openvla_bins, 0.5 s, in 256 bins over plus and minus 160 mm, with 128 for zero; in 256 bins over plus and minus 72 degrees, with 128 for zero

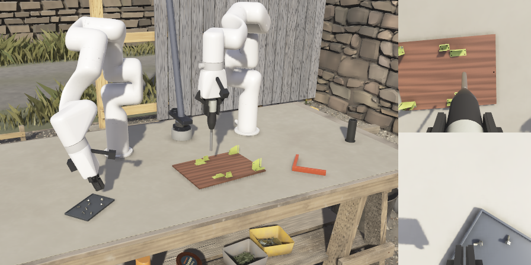R -354 178 1487, 34 85 41, 12 39 -91, 2. L 47 -89 1582, -1 93 36, -90 14 -40, 34. Camera 765, 1 -93 -36

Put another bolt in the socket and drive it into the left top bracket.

188 106 122 156 177 143 0 128 128 128 128 128 128 57
